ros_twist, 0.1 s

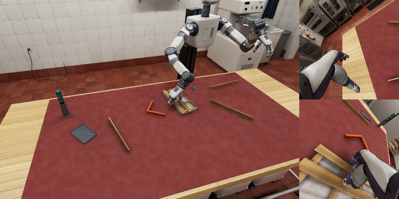R 535 -670 13, -2 9 -100, -12 -99 -8, 17, tips 17 24 106, 17 69 108, 7 44 74, -10 40 66, -21 39 59. L 618 95 275, 0 0 -100, -100 0 0, 96, tips 15 12 123, 21 -106 124, 4 -106 125, -13 -107 122, -28 -104 102. Base. Camera 1350 -1371 833, -69 41 -59, 51 86 0

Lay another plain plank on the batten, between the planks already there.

right_twist: {linear: {x: -0.003, y: 0.025, z: 0.099}, angular: {x: 0.00, y: 0.00, z: 0.09}}
right_gripper: {position: 0.017}
right_thumb: {thumb_x: 0.000, thumb_y: 0.000, thumb_z: 0.000}
right_index: {index_x: 0.000, index_y: 0.000, index_z: 0.000}
right_middle: {middle_x: 0.000, middle_y: 0.000, middle_z: 0.000}
right_ring: {ring_x: 0.000, ring_y: 0.000, ring_z: 0.000}
right_little: {little_x: 0.000, little_y: 0.000, little_z: 0.000}
left_twist: {linear: {x: 0.000, y: 0.000, z: 0.000}, angular: {x: 0.00, y: 0.00, z: 0.00}}
left_gripper: {position: 0.096}
left_thumb: {thumb_x: 0.000, thumb_y: 0.000, thumb_z: 0.000}
left_index: {index_x: 0.000, index_y: 0.000, index_z: 0.000}
left_middle: {middle_x: 0.000, middle_y: 0.000, middle_z: 0.000}
left_ring: {ring_x: 0.000, ring_y: 0.000, ring_z: 0.000}
left_little: {little_x: 0.000, little_y: 0.000, little_z: 0.000}
cmd_vel: {linear: {x: 0.000, y: 0.000}, angular: {z: 0.00}}
